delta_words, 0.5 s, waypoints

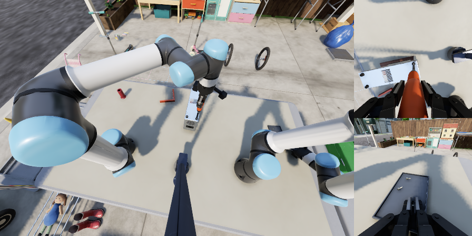R 780 822 274, -18 47 87, 98 0 20, 6. L 129 501 373, 2 100 0, -43 1 -90, 42. Camera 846, 0 87 49, 100 0 0

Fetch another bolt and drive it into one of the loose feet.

R up 8 tipaway 0 close 6 L left 6 up 1 away 2 close 10
